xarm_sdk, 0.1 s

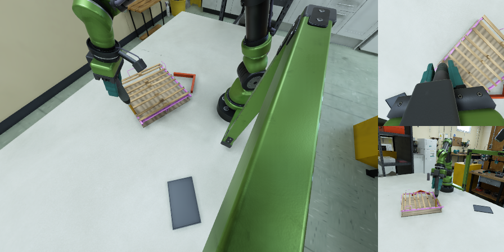R 386 289 211, 27 15 -95, 47 -88 0, 34. Camera 12 444 528, 23 -41 -88, -87 -49 0
arm.set_servo_cartesian([386.0, 288.8, 211.0, -179.8, -18.0, 27.9])
arm.set_gripper_position(310)

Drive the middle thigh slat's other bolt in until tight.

arm.set_servo_cartesian([386.0, 288.9, 209.0, -179.9, -18.0, 27.9])
arm.set_gripper_position(0)
